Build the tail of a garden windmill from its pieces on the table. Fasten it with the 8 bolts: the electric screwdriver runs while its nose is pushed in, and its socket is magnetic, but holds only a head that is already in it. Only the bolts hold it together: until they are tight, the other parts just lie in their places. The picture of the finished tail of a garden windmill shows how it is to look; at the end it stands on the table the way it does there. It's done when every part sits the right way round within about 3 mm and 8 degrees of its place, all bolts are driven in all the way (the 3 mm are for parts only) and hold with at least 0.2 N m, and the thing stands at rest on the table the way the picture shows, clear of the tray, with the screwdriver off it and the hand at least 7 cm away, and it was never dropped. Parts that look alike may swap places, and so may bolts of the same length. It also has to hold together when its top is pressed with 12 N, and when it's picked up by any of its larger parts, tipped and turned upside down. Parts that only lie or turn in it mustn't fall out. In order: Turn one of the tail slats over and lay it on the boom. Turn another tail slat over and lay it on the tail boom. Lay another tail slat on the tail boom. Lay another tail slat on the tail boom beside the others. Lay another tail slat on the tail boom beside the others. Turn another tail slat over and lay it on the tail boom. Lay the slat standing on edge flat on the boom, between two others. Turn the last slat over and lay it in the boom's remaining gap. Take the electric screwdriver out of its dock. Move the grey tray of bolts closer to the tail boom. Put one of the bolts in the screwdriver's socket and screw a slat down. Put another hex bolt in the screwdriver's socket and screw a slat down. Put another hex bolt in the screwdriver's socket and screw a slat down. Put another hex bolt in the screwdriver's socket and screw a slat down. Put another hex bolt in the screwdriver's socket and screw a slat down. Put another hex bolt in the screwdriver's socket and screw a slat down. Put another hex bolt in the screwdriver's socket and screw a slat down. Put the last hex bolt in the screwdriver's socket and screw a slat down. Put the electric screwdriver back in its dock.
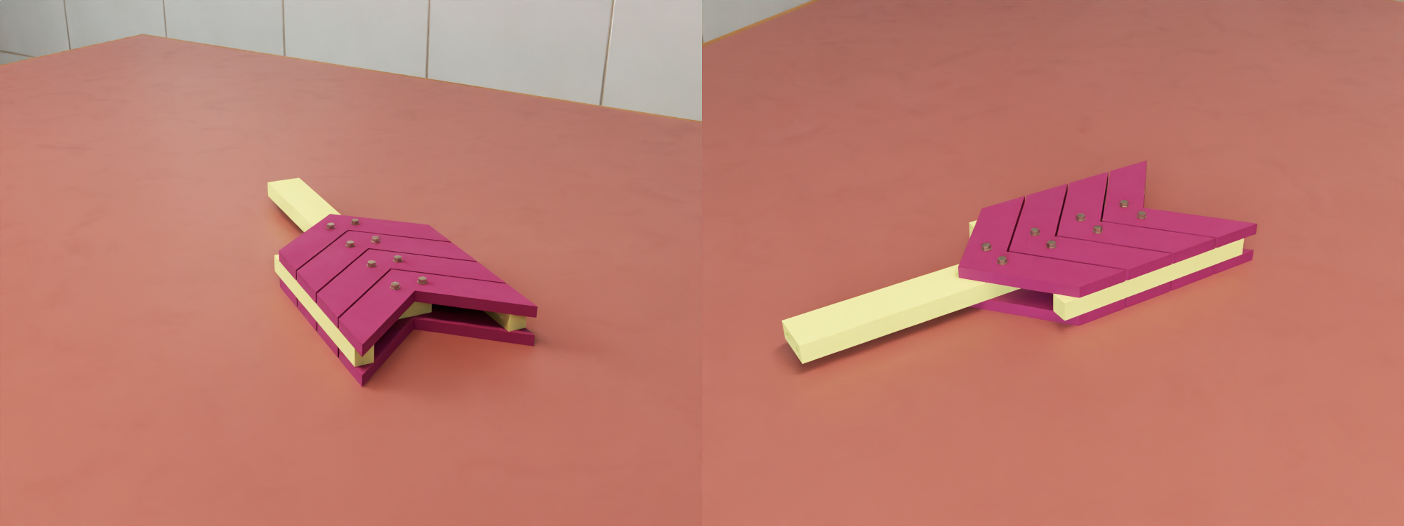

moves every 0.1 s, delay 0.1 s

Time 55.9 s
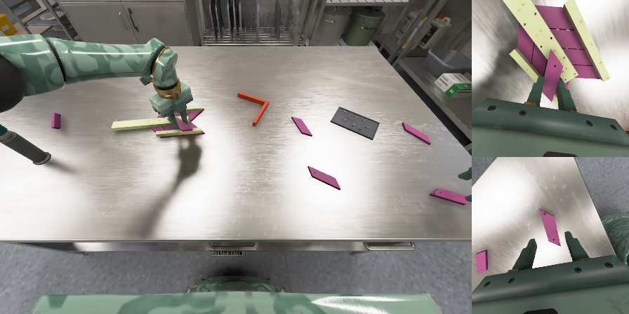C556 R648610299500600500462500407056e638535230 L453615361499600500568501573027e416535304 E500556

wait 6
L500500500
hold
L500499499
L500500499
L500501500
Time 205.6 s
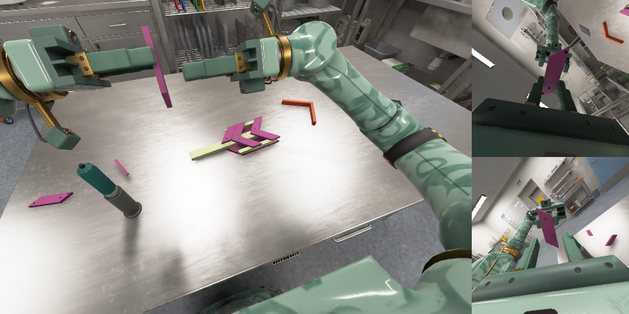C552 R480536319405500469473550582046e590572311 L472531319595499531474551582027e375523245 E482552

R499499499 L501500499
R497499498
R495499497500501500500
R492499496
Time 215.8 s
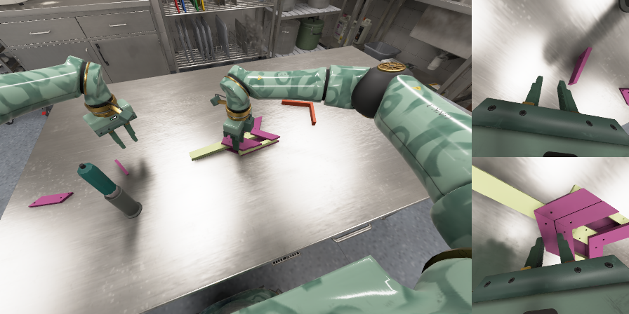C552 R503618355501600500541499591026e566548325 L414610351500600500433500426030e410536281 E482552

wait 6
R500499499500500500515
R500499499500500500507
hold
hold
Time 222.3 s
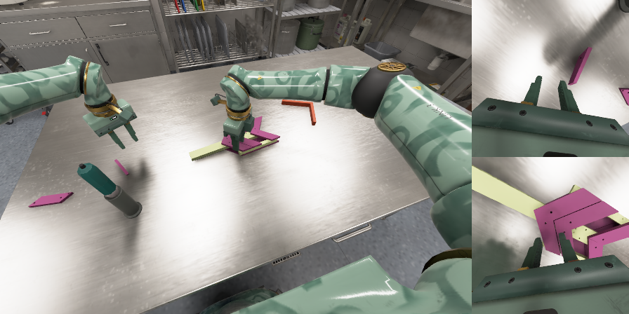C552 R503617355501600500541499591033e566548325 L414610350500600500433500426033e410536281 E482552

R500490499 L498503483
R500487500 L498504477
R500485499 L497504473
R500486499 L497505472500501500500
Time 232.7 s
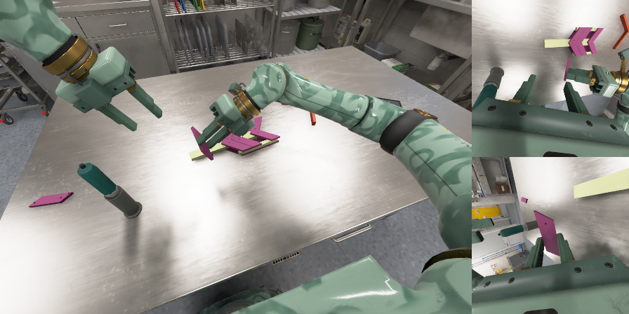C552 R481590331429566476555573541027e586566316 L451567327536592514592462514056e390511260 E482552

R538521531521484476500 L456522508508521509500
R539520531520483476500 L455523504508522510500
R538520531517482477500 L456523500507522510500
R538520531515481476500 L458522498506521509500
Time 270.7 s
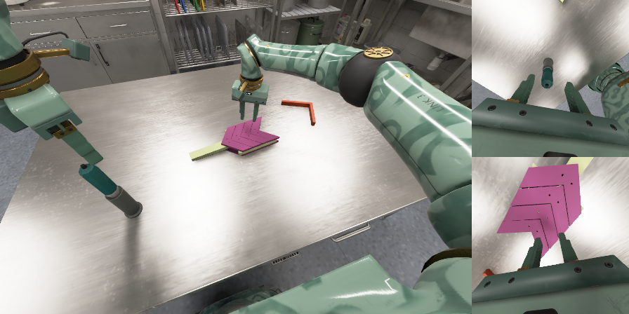C552 R512610380500600499403500525033e558543326 L431566304500600500575500434060e386502248 E482552

R500499499 L493500494
hold
hold
hold
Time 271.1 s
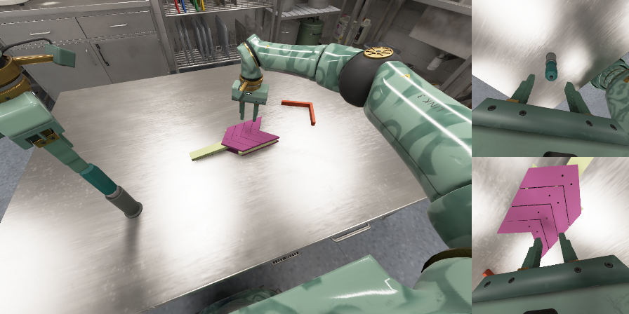C552 R512610380500600499403500525033e558543326 L427566301499600500575501434060e383502245 E482552

hold
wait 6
L500501499500498500494
L500503499500495500500
L500508499500491500500
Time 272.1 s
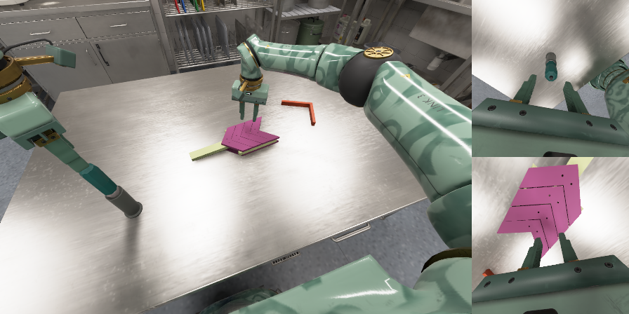C552 R512610380500600499403500525033e558543326 L427567301499600500577500436054e383503245 E482552

L501516498500488500500e499505502
L501523498500488500500
L500528499500491500500
L500529498501495500500
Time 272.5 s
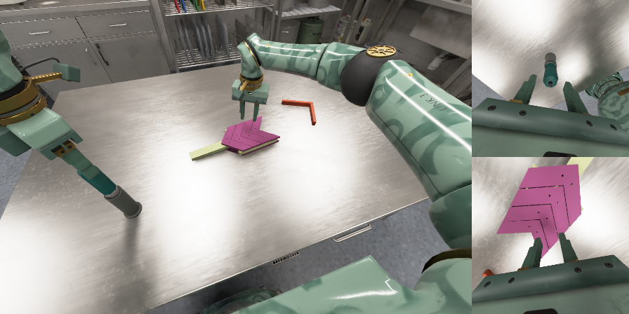C552 R512610379500600499403500525033e559542326 L428574300499600499586500449054e383504246 E482552

L500529498501498500500
L500525499
L501520499
L501514499
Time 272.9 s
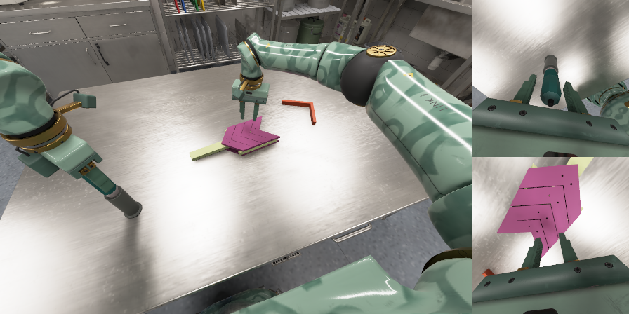C552 R512609379500600499403500525033e559542326 L428586300499600500588501452054e382510249 E482552

L500508500
L500504500
hold
hold
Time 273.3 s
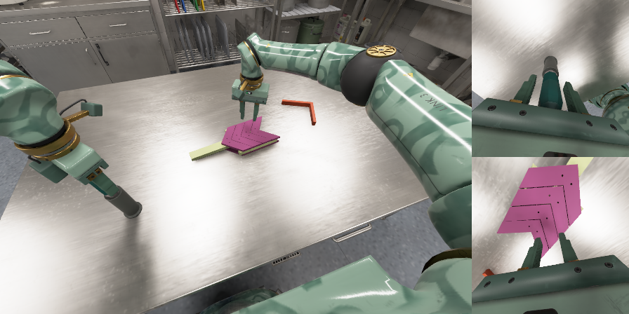C552 R512609379500600499403500525033e559542326 L428590300499600500588501452054e381513250 E482552

L500499499500500500460
L500499499500500500460
L500500499500500500460
hold
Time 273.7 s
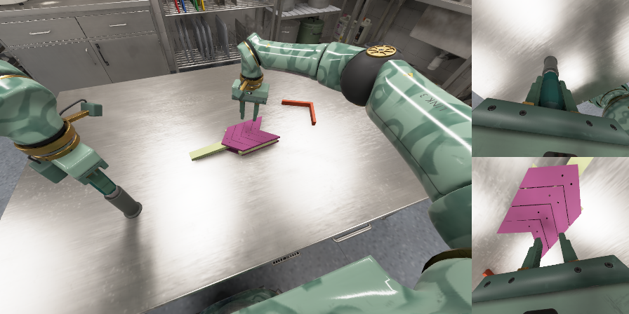C552 R512610379500600499403500525033e559542326 L428590300499600500588501452030e381513250 E482552

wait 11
L500499500
L500497500
L500493500
L500485500
L500476500
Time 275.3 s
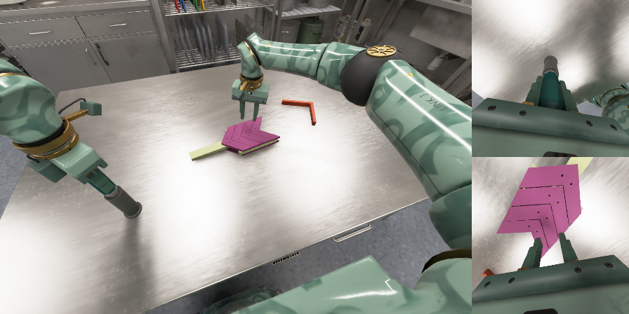C552 R512609379500600499403500525033e559542326 L428589300499600500588500452030e381512250 E482552

L500470500
L500465499e504481492
L501460500
L502458500
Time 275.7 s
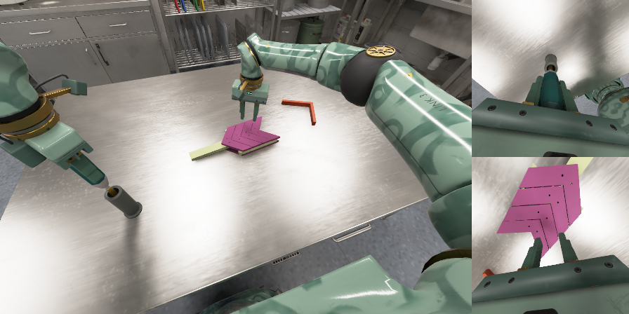C552 R512610380500600498403500525033e558542326 L427577300499600500588500452030e382507247 E482552

L503461500
L502468501
L500479500
L500488498
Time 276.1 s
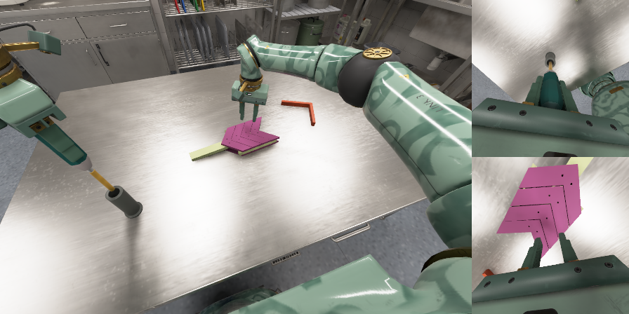C552 R512611380500600498403500525033e558543326 L428561301499600500588501452030e385500244 E482552

L500494499
hold
hold
hold
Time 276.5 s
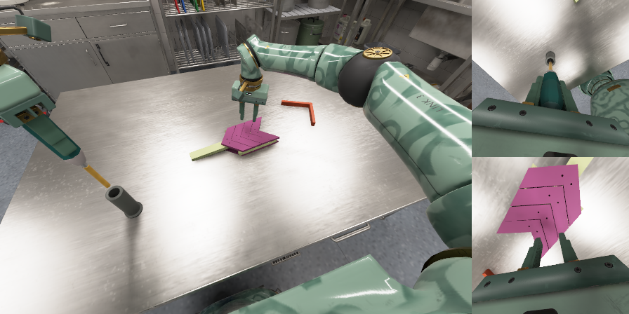C552 R512611380500600499403500525033e558543326 L428559301499600500588501452030e385499244 E482552

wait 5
L499499496
L497499493
L494500485
L492501477
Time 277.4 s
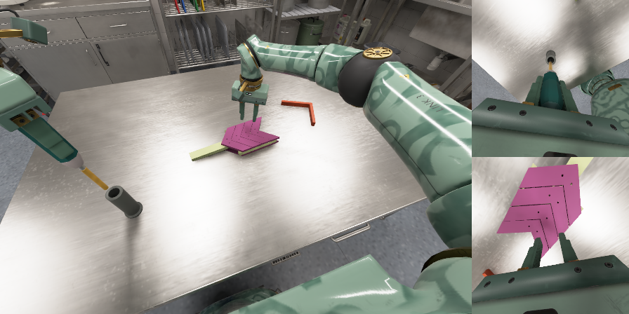C552 R512611380500600499403500525033e558543326 L427559299499600500588501452030e384499242 E482552

L489501469
L485502462
L485502462
L487502466e484518471
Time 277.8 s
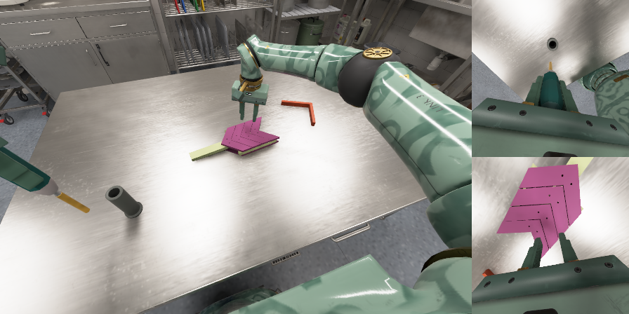C552 R512611380500600499403500525033e558543326 L421560285499600500588501452030e377502231 E482552

L490501475
L494500484
L498499492
L499499497
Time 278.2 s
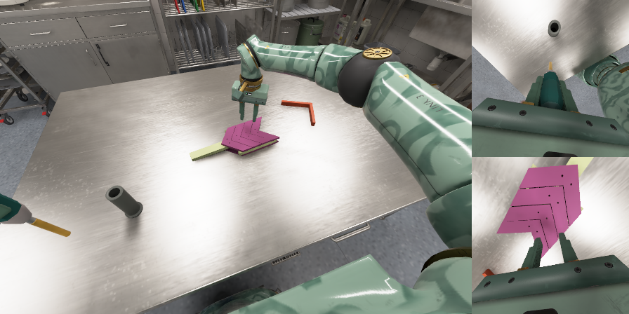C552 R512611380500600499403500525033e558543326 L417561275499600500588500452030e372508220 E482552

hold
hold
hold
B500499500
B500491502
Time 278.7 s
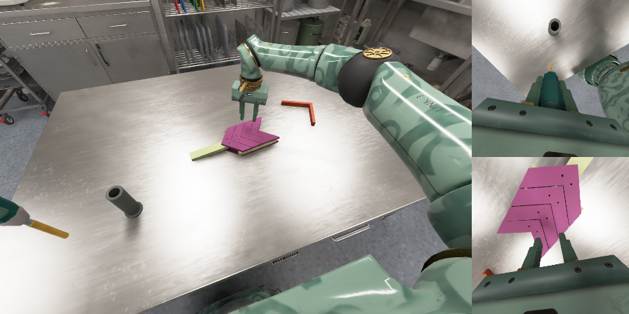C552 R512611380500600499403500525033e558543326 L417561275499600500588500452030e372509220 E482552

B499478504
B499465506
B499455509
B499450510
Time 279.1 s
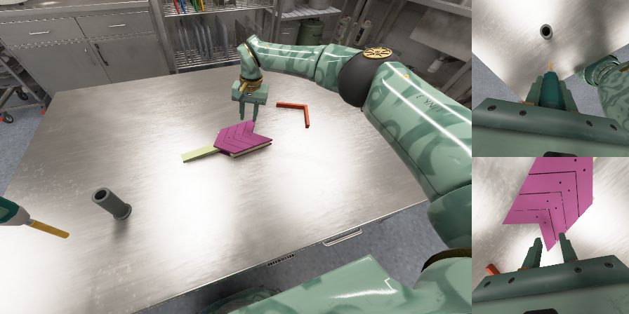C552 R512611380500600499403500525033e556543325 L417561275499600500588500452030e369509219 E482552

B499449510
B499453509
B499460508
B499472505
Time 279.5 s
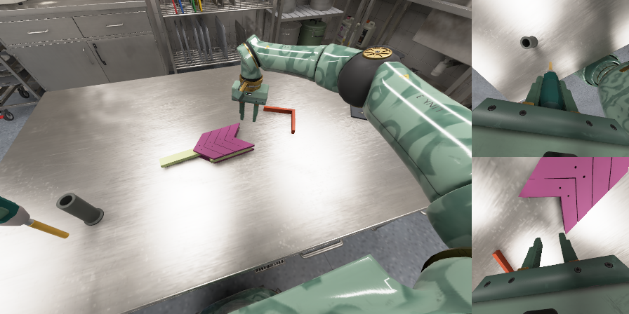C552 R512611380499600499403500525033e556543325 L417561275499600500588501452030e369509219 E482552

B500486502
B500491502
B498483504
B497470507
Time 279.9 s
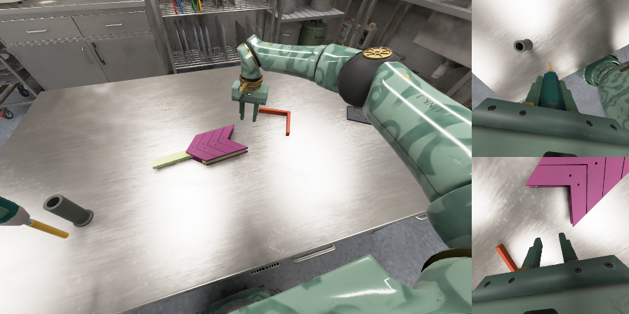C552 R512611380500600499403500525033e559543326 L417562275500600500588500452030e372509220 E482552

B497460508
B497453510
B496450512
B496452511
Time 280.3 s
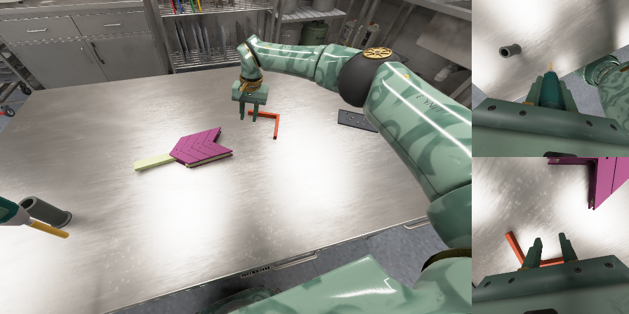C552 R512611380500600499403500525033e556543325 L417561275499600500588501452030e369509219 E482552

B497458509
B497467507
B498480505
B499490502
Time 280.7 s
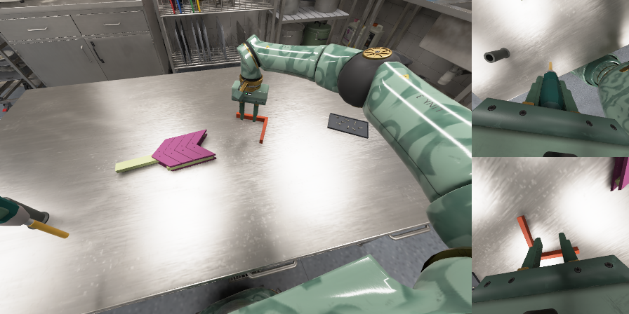C552 R511611380499600498403500525033e556543325 L417561275499600500588501452030e370509219 E482552

B499489502
B497478504
B495466507
B494457509
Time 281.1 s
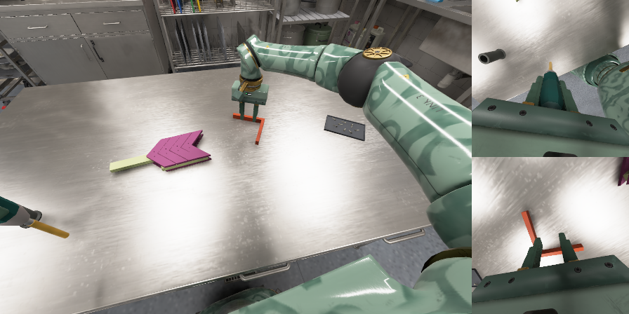C552 R512611380500600499403500525033e557543326 L417562275500600500588500452030e371509220 E482552

B494453509
B494452510
B494455510
B495462508
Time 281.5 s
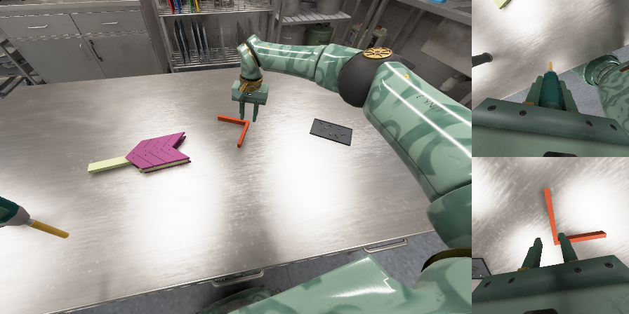C552 R512611380500600499403500525033e556543325 L417561275499600500588501452030e369509220 E482552

B496472505
B498486503
hold
hold
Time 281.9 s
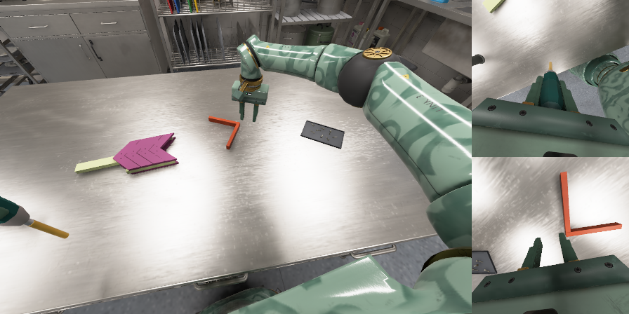C552 R511611380499600499403500525033e557543326 L417561275499600500588501452030e371509219 E482552

hold
hold
hold
hold
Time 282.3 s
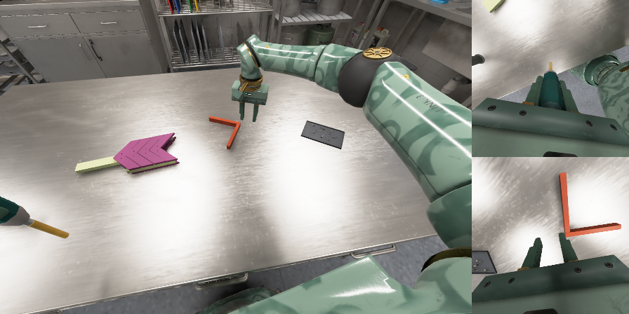C552 R512611380500600499403500525033e558543326 L417561275499600500588501452030e372509219 E482552

hold
hold
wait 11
R502499499500501500540
R507500499500504500540
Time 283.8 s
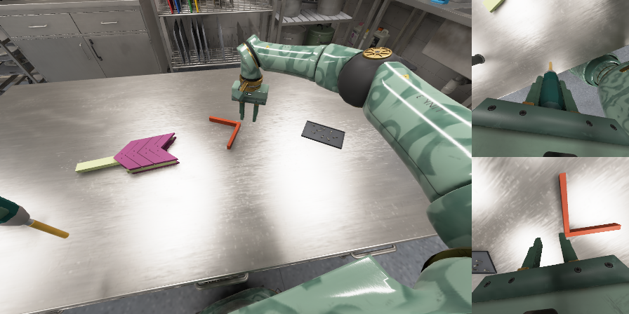C552 R512611380500600499403500525033e558543326 L417561275499600500588500452030e372509220 E482552

R515500499500510500540
R526499499500518500538
R536499498500525500500
R542499498500529500500
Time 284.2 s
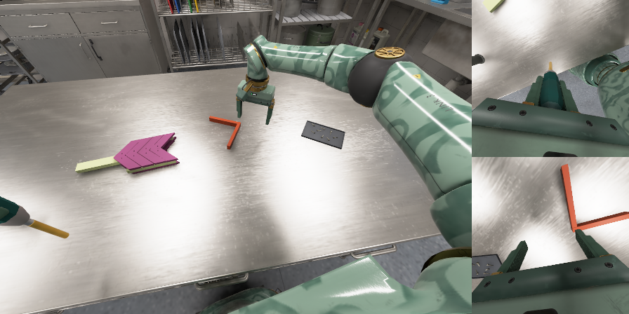C552 R518611380500600499408500540109e565543326 L417561275499600500588500452030e372509220 E482552

R545500498500531500500
R548500498500533499500
R547500497500533499500
R547501497500533500500
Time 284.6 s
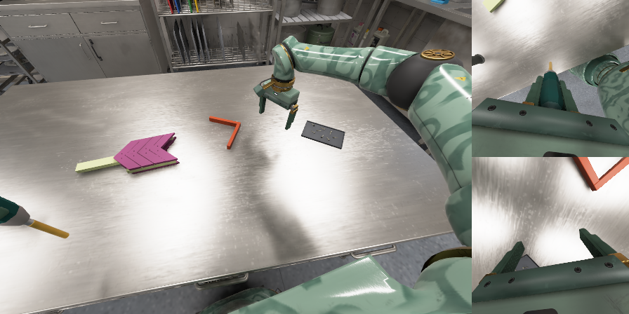C552 R538611379500600499437500578110e581543323 L417561275499600500588500452030e372509219 E482552

R547501497500533500500
R547500498500533500500
R547500498500534500500
R545501497500533499500
